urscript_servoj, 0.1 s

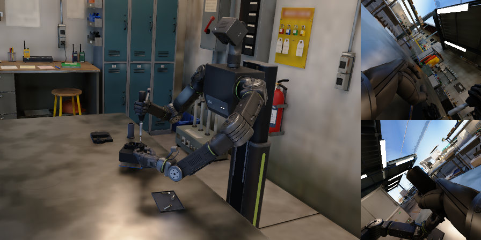R joints 19 32 -23 114 108 -36 26, 464 -29 305, -27 96 6, 95 26 15, 0, tips 31 54 86, 16 29 61, 5 27 61, -7 23 58, -18 23 58. L joints 71 44 -120 87 -106 -50 -82, 534 86 157, -1 -98 18, -100 2 4, 9, tips 15 -24 90, 15 -55 92, 5 -37 62, -8 -34 55, -18 -33 50. Torso joints 713. Base. Camera 1020 1390 699, -43 -86 -28, -90 43 6
servoj([0.3243, 0.5522, -0.4041, 1.9899, 1.8789, -0.6318, 0.4586]) # right
rq_move(255) # right
set_thumb([0.031, 0.054, 0.086]) # right
set_index([0.016, 0.029, 0.061]) # right
set_middle([0.005, 0.027, 0.061]) # right
set_ring([-0.007, 0.023, 0.058]) # right
set_little([-0.018, 0.023, 0.058]) # right
servoj([1.2438, 0.7746, -2.1015, 1.5258, -1.8575, -0.8797, -1.4246]) # left
rq_move(227) # left
set_thumb([0.015, -0.024, 0.090]) # left
set_index([0.015, -0.055, 0.092]) # left
set_middle([0.005, -0.037, 0.062]) # left
set_ring([-0.008, -0.034, 0.055]) # left
set_little([-0.018, -0.033, 0.050]) # left
set_torso([0.713])
set_base([0.000, 0.000, 0.0000])

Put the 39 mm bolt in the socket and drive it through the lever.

servoj([0.2526, 0.5655, -0.3461, 1.9947, 1.9342, -0.6661, 0.3823]) # right
set_thumb([0.028, 0.063, 0.080]) # right
set_index([0.018, 0.038, 0.042]) # right
set_middle([0.004, 0.038, 0.047]) # right
set_ring([-0.008, 0.036, 0.042]) # right
set_little([-0.019, 0.034, 0.038]) # right
servoj([1.2431, 0.7740, -2.1013, 1.5242, -1.8568, -0.8799, -1.4241]) # left
set_thumb([0.015, -0.025, 0.091]) # left
set_index([0.015, -0.054, 0.092]) # left
set_little([-0.018, -0.033, 0.049]) # left
set_base([0.000, 0.000, 0.0001])
